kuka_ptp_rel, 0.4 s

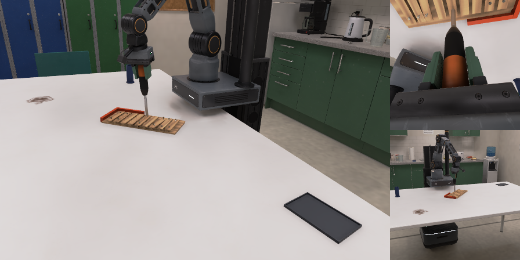R joints -20 14 119 -1 57 -27, 391 114 190, -16 -7 -98, 73 -68 -7, 33. Torso joints 480. Base. Camera 726 1208 469, -42 -81 -41, -89 45 3

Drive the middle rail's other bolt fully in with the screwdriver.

PTP_REL {A1 -0.46, A2 -0.47, A3 0.64, A4 -0.33, A5 -0.71, A6 0.69}
GRIP(0.1)
